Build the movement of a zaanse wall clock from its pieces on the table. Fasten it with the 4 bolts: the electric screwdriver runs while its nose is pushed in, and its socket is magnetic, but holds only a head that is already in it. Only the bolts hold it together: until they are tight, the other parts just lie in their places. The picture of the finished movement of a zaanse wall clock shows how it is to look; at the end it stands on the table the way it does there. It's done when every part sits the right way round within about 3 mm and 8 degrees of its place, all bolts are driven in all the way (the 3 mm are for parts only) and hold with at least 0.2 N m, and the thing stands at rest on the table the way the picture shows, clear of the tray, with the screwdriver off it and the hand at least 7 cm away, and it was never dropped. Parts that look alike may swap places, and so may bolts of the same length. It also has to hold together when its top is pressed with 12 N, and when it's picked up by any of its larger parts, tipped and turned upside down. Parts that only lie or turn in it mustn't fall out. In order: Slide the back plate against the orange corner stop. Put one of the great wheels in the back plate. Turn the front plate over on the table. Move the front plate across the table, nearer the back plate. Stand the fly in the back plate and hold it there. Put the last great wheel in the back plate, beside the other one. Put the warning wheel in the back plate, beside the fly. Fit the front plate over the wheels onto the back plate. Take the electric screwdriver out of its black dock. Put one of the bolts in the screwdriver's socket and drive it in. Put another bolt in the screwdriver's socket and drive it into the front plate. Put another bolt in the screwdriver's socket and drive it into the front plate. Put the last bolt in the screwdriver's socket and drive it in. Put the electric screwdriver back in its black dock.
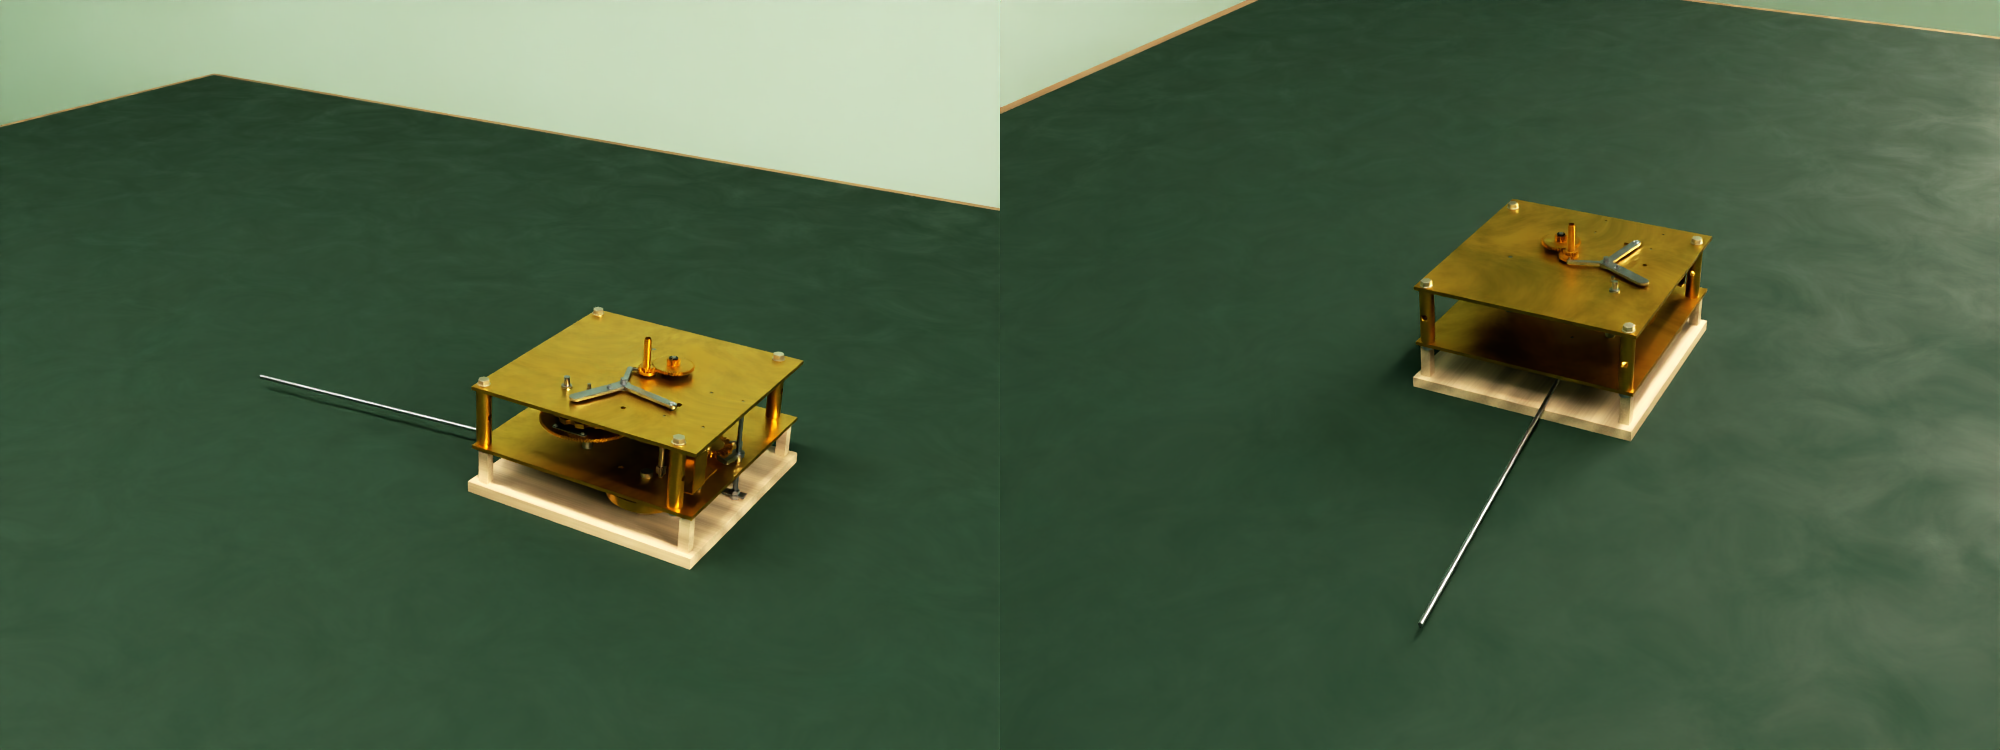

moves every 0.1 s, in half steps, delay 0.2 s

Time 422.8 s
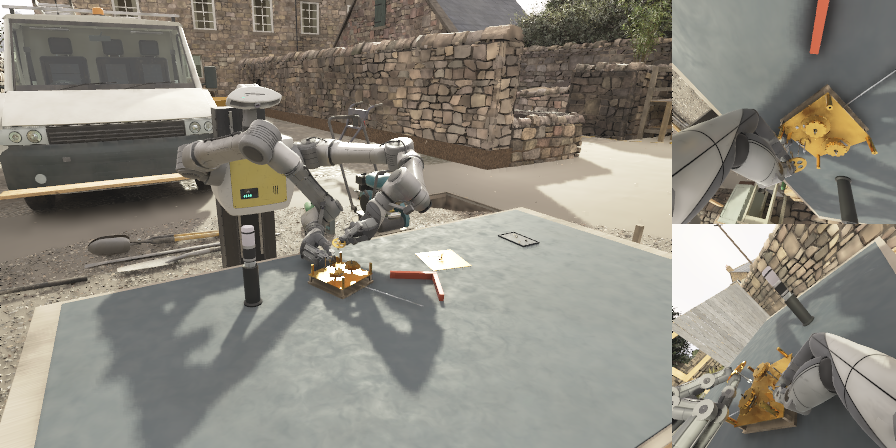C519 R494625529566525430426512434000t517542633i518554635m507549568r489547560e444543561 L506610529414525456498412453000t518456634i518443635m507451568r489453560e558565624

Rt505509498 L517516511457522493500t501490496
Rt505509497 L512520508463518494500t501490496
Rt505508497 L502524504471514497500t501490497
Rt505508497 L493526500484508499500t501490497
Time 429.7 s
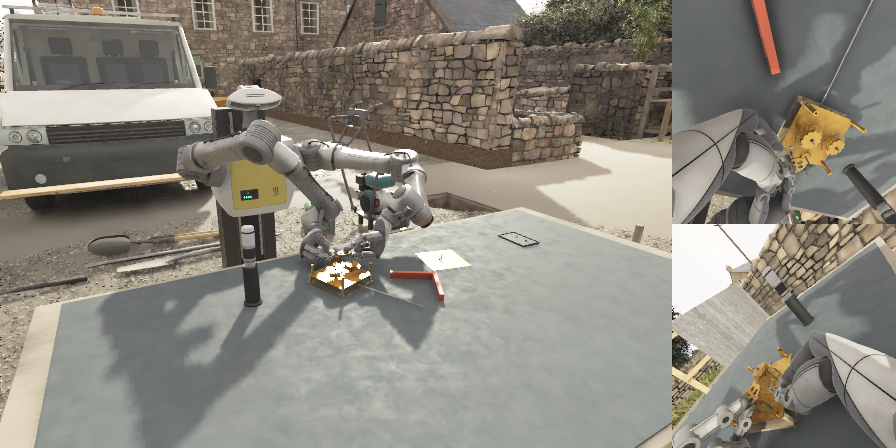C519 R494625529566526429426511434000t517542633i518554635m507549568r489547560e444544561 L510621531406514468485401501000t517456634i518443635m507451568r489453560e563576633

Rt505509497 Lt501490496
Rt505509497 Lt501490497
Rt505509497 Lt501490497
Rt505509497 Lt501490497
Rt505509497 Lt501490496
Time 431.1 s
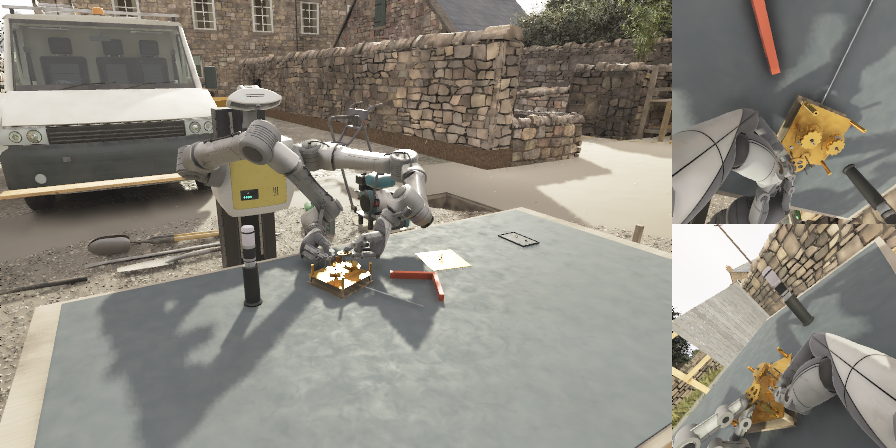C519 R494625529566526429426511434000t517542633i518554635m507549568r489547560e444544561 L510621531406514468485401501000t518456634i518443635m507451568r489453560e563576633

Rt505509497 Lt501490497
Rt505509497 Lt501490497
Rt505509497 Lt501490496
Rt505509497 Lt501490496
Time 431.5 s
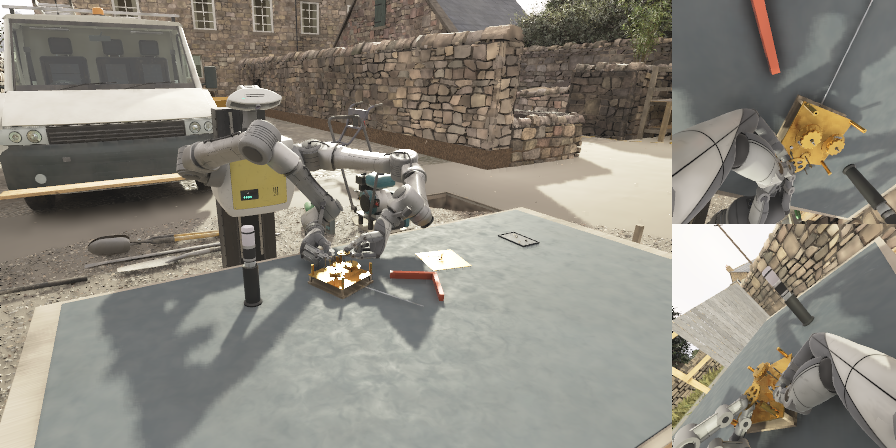C519 R494625529566526429426511434000t517542633i518554635m507549568r489547560e444544561 L510621531406514468485401501000t517456634i518443635m507451568r489453560e563576633

Rt505509497 Lt501490496
Rt505509497 Lt501490497
Rt505509497 Lt501490497
Rt505509497 Lt501490497
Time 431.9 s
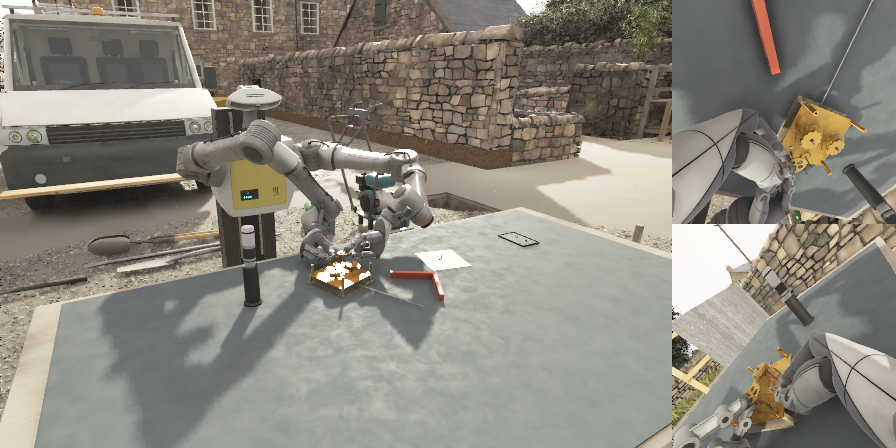C519 R494625529566526429426511434000t517542633i518554635m507549568r489547560e444544561 L510621531406514468485401501000t518456634i518443635m507451568r489453560e563576633

Rt505509497 Lt501490496
Rt505509497 L494498501t501490496
Rt505509497 L493500500t501490496
Rt505509497 L488504499497500501500t501490497
Rt505509497 L486508500498500503500t501490497
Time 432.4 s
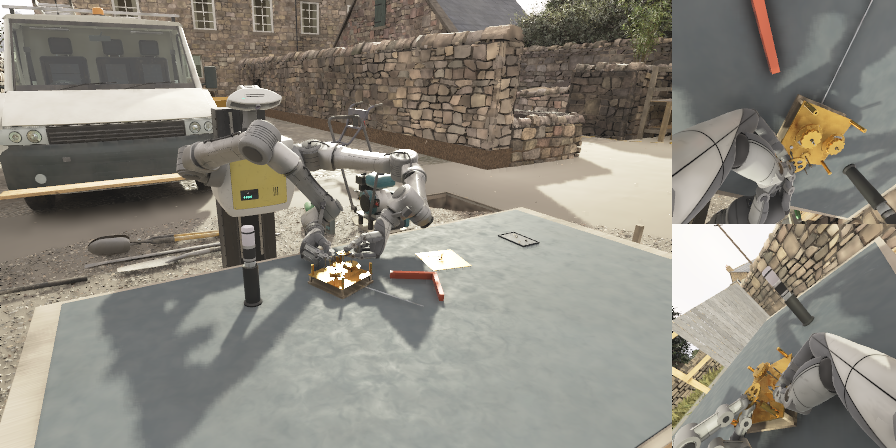C519 R494625529566526429426511434000t517542633i518554635m507549568r489547560e444544561 L510621531406514467485401501000t518456634i518443635m507451568r489453560e563576633

Rt505509497 L488508499t501490497
Rt505509497 L493506500t501490497
Rt505509497 Lt501490496
Rt505509497 L497500501t501490496
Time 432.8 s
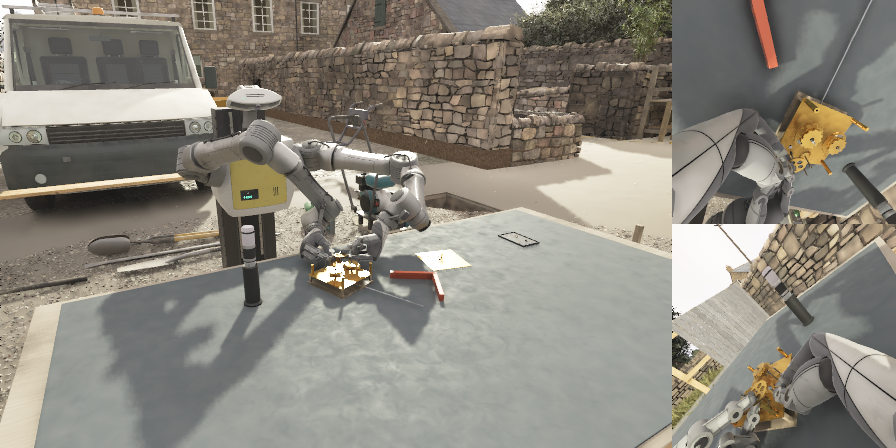C519 R494625529566526429426511434000t517542633i518554635m507549568r489547560e444544561 L508623530406512467487401502000t517456634i518443635m507451568r489453560e563578633

Rt505509497 Lt501490496
Rt505509497 Lt501490497
Rt505509497 Lt501490497
Rt505509497 Lt501490497
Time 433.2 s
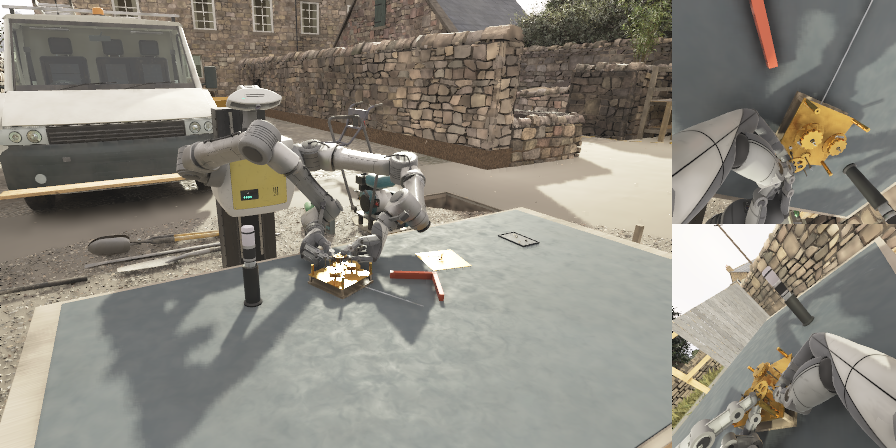C519 R494625529566526429426511434000t517542633i518554635m507549568r489547560e444544561 L508623530406512467487401502000t518456634i518443635m507451568r489453560e563579632

Rt505509497 Lt501490496
Rt505509497 Lt501490496
Rt505509497 Lt501490496
Rt505509497 Lt501490497
Rt505509497 Lt501490497
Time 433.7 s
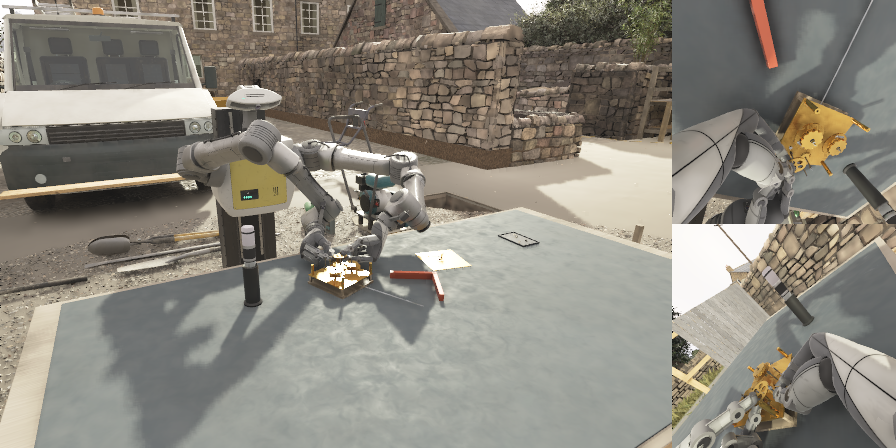C519 R494625529566526429426511434000t517542633i518554635m507549568r489547560e444544561 L507623530406512467487401502000t518456634i518443635m507451568r489453560e563579632

Rt505509497 Lt501490497
Rt505509497 Lt501490496
Rt505509497 Lt501490496
Rt505509497 Lt501490496
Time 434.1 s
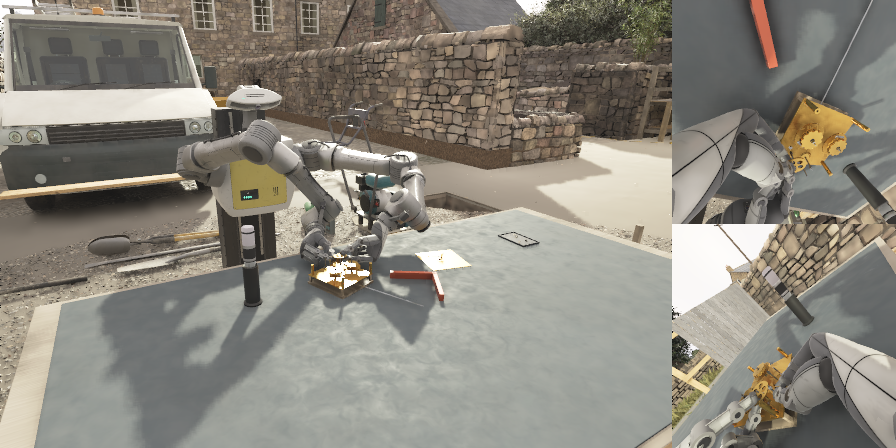C519 R494625529566526429426511434000t517542633i518554635m507549568r489547560e444544561 L507623530406512467487401502000t517456634i518443635m507451568r489453560e563579632

Rt505509497 Lt501490497
Rt505509497 Lt501490497
Rt505509497 Lt501490497
Rt505509497 Lt501490496
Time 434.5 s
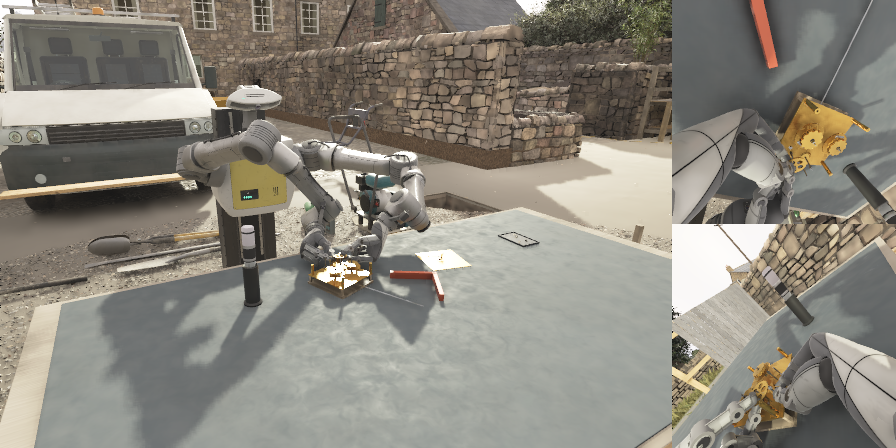C519 R494625529566526429426511434000t517542633i518554635m507549568r489547560e444544561 L507623530406512467487401502000t517456634i518443635m507451568r489453560e563579632

Rt505509497 Lt501490496
Rt505509497 Lt501490496
Rt505509497 Lt501490497
Rt505509497 Lt501490497
Rt505509497 Lt501490497
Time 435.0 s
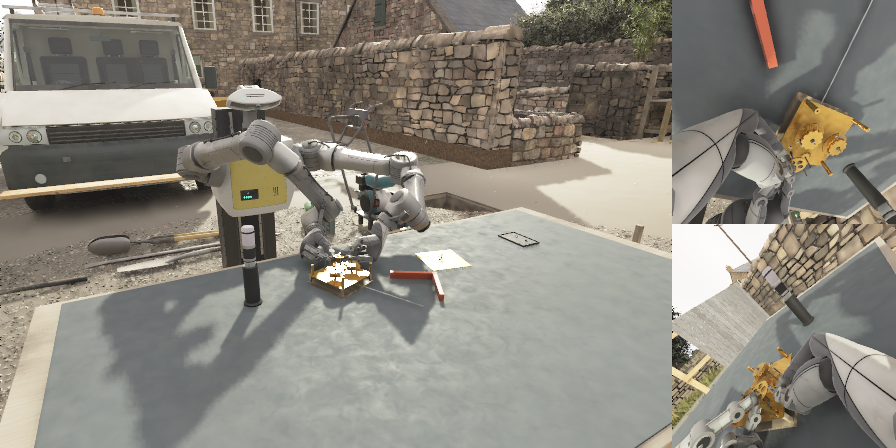C519 R494625529566526429426511434000t517542633i518554635m507549568r489547560e444544561 L507623530406512467487401502000t518456634i518443635m507451568r489453560e563579632

Rt505509497 Lt501490496
Rt505509497 Lt501490496
Rt505509497 Lt501490496
Rt505509497 Lt501490497
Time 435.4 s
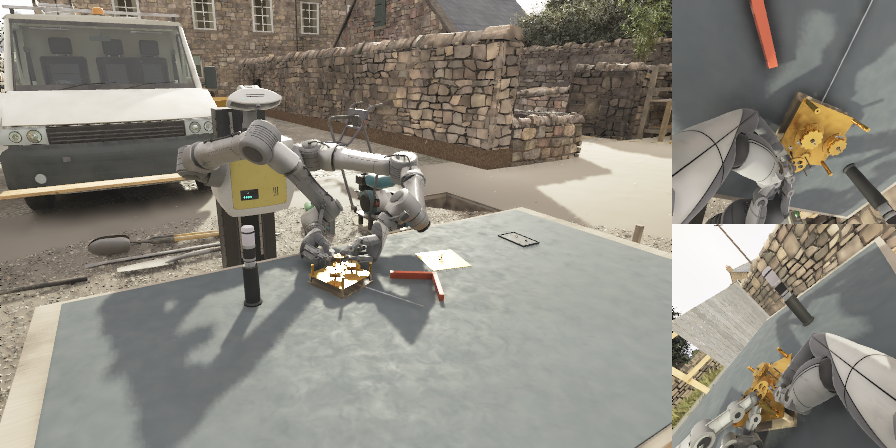C519 R494625529566526429426511434000t517542633i518554635m507549568r489547560e444544561 L507623530406512467487401502000t518456634i518443635m507451568r489453560e563579632

Rt505509497 Lt501490497
Rt505509497 Lt501490497
Rt505509497 Lt501490496
Rt505509497 Lt501490496
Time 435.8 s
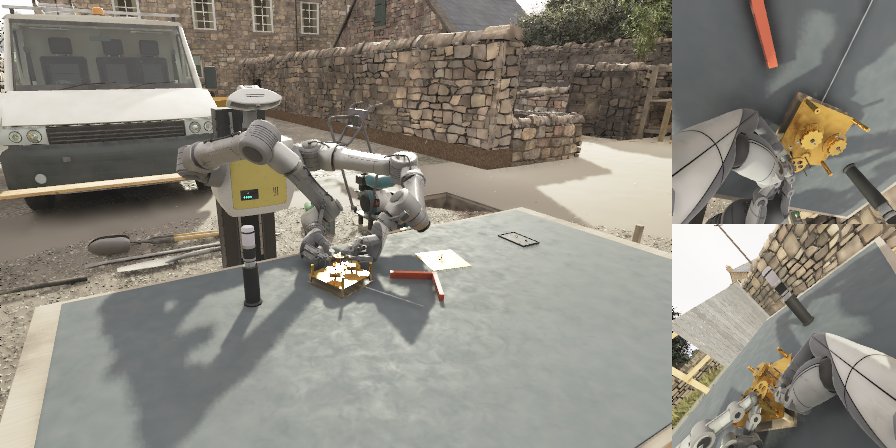C519 R494625529566526429426511434000t517542633i518554635m507549568r489547560e444544561 L507623530406512467487401502000t517456634i518443635m507451568r489453560e563579632

Rt505509497 Lt501490496
Rt505509498 Lt501490497
Rt505509498 Lt501490497
Rt505509497 Lt501490497
Rt505508497 Lt501490497
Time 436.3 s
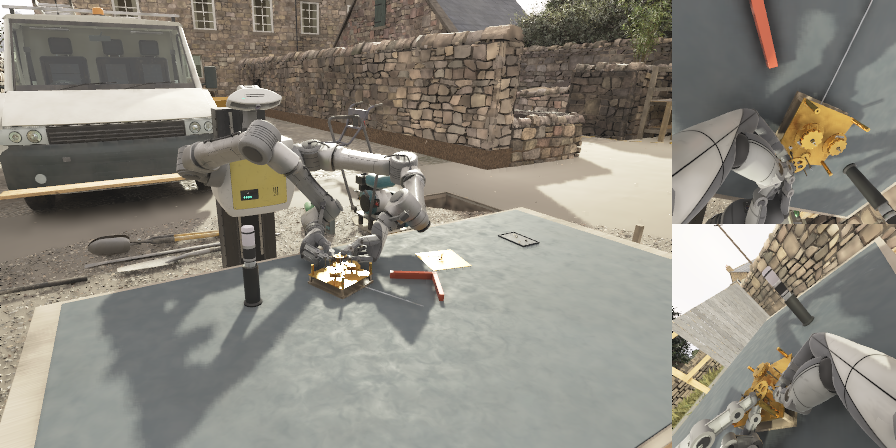C519 R494625529566526429426511434000t517542633i518554635m507549568r489547560e444544561 L507623530406512467487401502000t518456634i518443635m507451568r489453560e563579632

Rt505508497 Lt501490496
Rt505508497 Lt501490496
Rt505509497 Lt501490496
Rt505509497 Lt501490497
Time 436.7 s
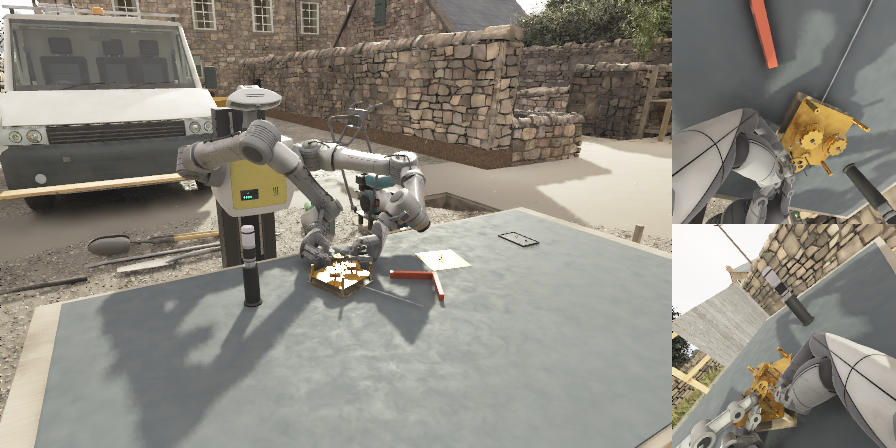C519 R494625529566526429426511434000t517542634i518554635m507549568r489547560e444544561 L508623530406512467487401502000t517456634i518443635m507451568r489453560e563579632

Rt505509497 Lt501490497
Rt505509497 Lt501490497
Rt505509497 Lt501490496
Rt505509497 Lt501490496
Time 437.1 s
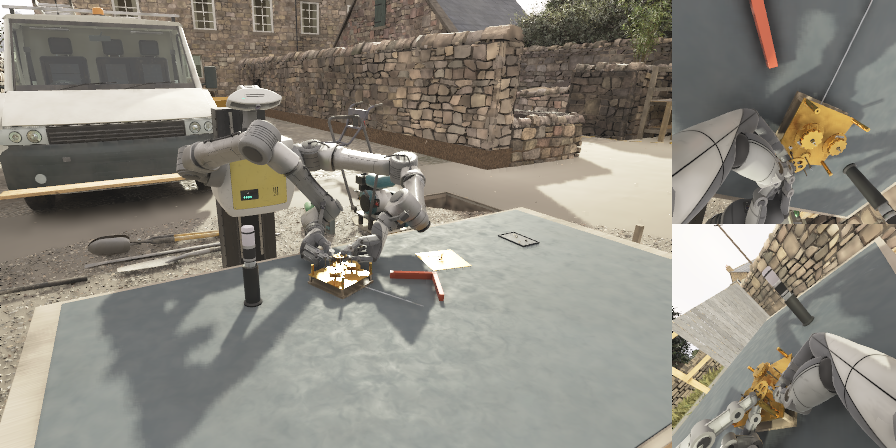C519 R494625529566526429426511434000t517542633i518554635m507549568r489547560e444544561 L507623530406512467487401502000t517456634i518443635m507451568r489453560e563579632

Rt505509497 L497500501t501490496
Rt505509497 L497502501t501490497
Rt505509497 Lt501490497
Rt505509497 Lt501490497
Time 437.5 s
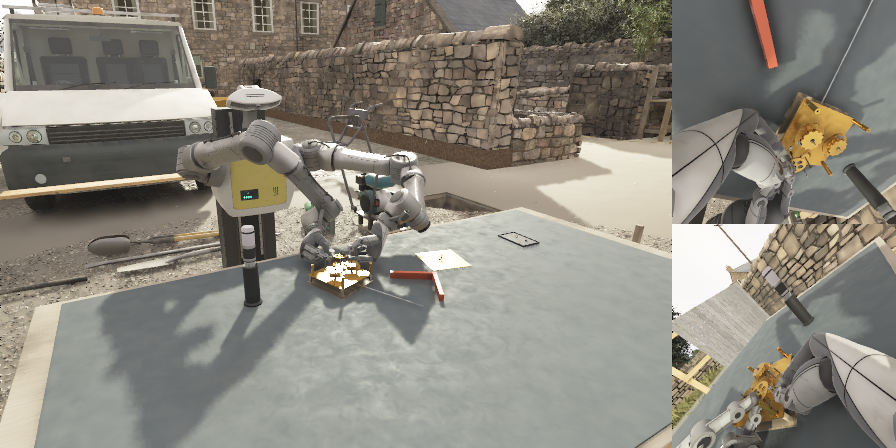C519 R494625529566526429426511434000t517542633i518554635m507549568r489547560e444544561 L507623530406512467487401502000t518456634i518443635m507451568r489453560e563579632

Rt505509498 Lt501490496
Rt505509498 Lt501490496
Rt505509497 Lt501490496
Rt505508497 Lt501490497
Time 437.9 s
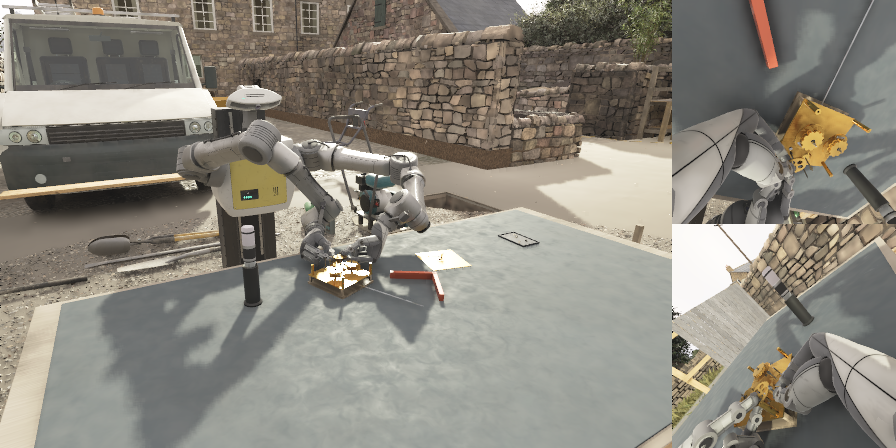C519 R494625529566526429426511434000t517542634i518554635m507549568r489547560e444544561 L507624530406512467487401502000t518456634i518443635m507451568r489453560e563579632

Rt505508497 Lt501490497
Rt505509497 Lt501490497
Rt505509497 Lt501490496
Rt505509497 Lt501490496
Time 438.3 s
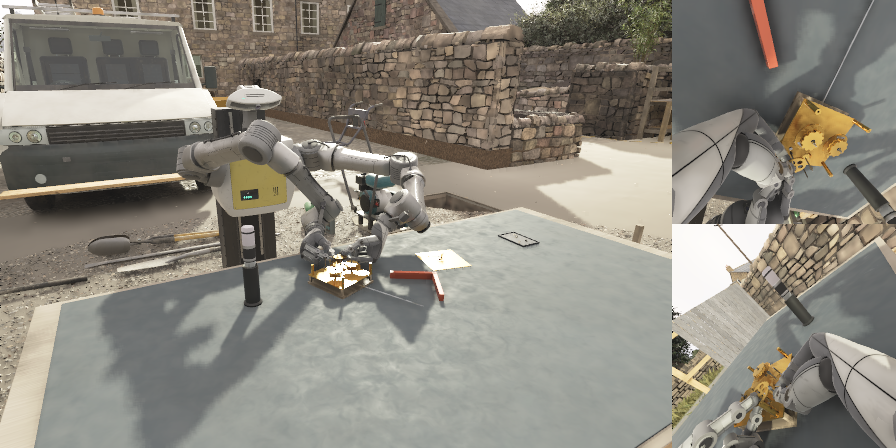C519 R494625529566526429426511434000t517542633i518554635m507549568r489547560e444544561 L507624530406512467487401502000t517456634i518443635m507451568r489453560e563579632

Rt505509497 Lt501490496
Rt505509497 Lt501490497
Rt505509497 Lt501490497e497518498
Rt505509497 Lt501490497
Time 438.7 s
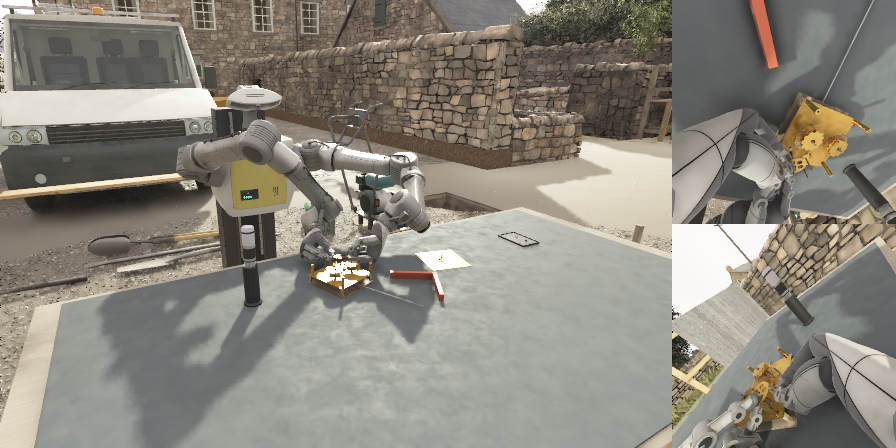C519 R494625529566526429426511434000t517542633i518554635m507549568r489547560e444544561 L507624530406512467487401502000t518456634i518443635m507451568r489453560e563579632

Rt505509497 L499500502t501490496
Rt505509497 L497500501t501490496
Rt505508497 L497500501t501490496
Rt505508497 Lt501490497
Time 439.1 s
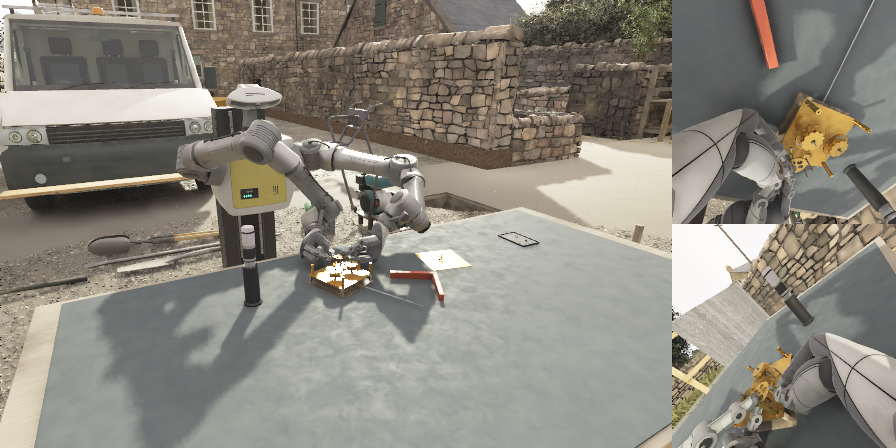C519 R494625529566525429426511434000t517542633i518554635m507549568r489547560e444544561 L508624530406512467487401502000t518456634i518443635m507451568r489453560e563581632

Rt505509497 Lt501490497
Rt505509498 Lt501490497
Rt505509498 Lt501490496
Rt505509497 Lt501490496
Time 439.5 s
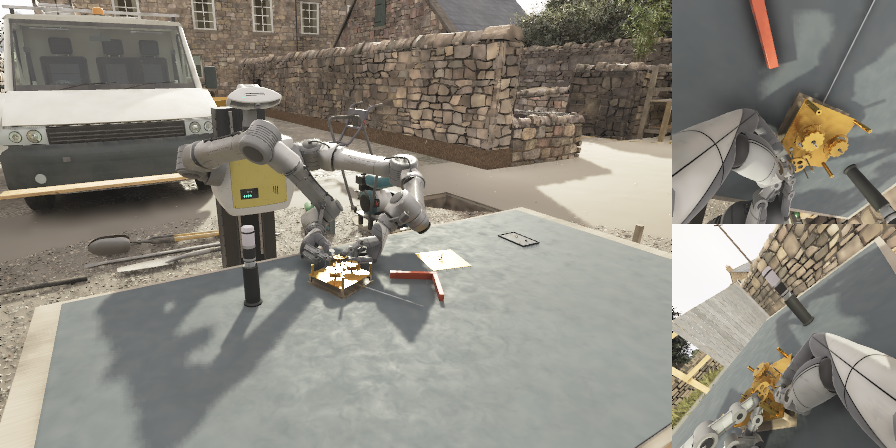C519 R494625529566526429426511434000t517542633i518554635m507549568r489547560e444543561 L507624530406512467487401502000t517456634i518443635m507451568r489453560e563581632

Rt505509497 Lt501490496
Rt505509497 Lt501490497
Rt505508497 Lt501490497
Rt505508497 Lt501490497
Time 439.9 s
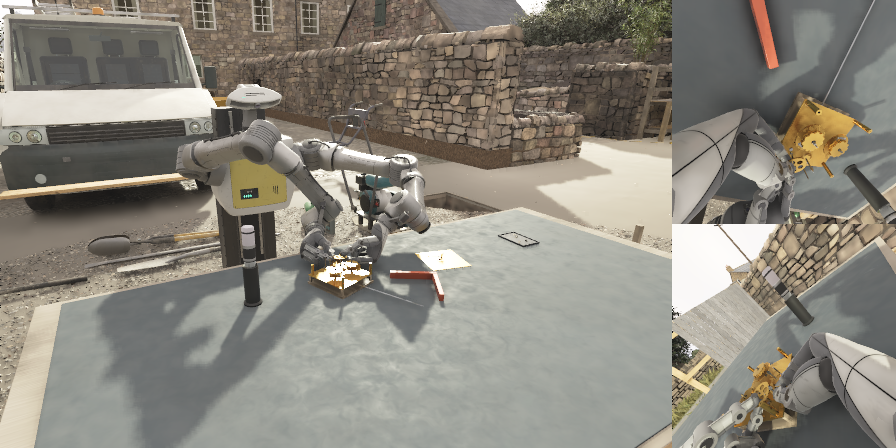C519 R494625529566526429426511434000t517542634i518554635m507549568r489547560e444543561 L508624530406512467487401502000t518456634i518443635m507451568r489453560e563581632

Rt505509497 Lt501490497i501509497
Rt505509497 Lt501490496
Rt505509497 Lt501490496
Rt505509497 Lt501490496
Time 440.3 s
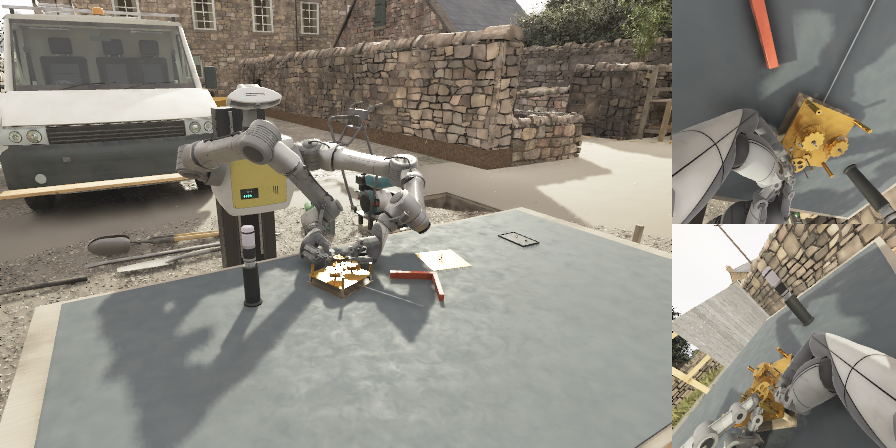C519 R494625529566526429426511434000t517542633i518554635m507549568r489547560e444543561 L508624530406512467487401502000t517456634i518443635m507451568r489453560e563581632

Rt505509497 Lt501490496
Rt505509497 Lt501490496
Rt505509497 Lt501490496
Rt505509497 Lt501490497
Rt505509497 Lt501490497
Rt505509497 Lt501490497
